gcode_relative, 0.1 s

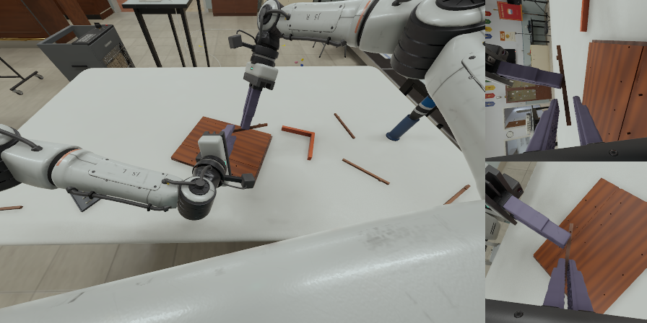R 515 -103 136, -34 33 -88, 94 5 -35, 5. L 494 -54 129, 87 -37 -31, -34 -2 -94, 26. Base. Head -12 55. Camera 140 -15 485, 56 -12 -82, -21 -98 0

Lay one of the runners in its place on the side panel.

T1 G91 G1 X0.0 Y0.0 Z0.0 A0.0 B0.0 C0.0 S0.0
T2 G91 G1 X0.0 Y0.0 Z0.0 A0.0 B0.0 C0.0 S27.1
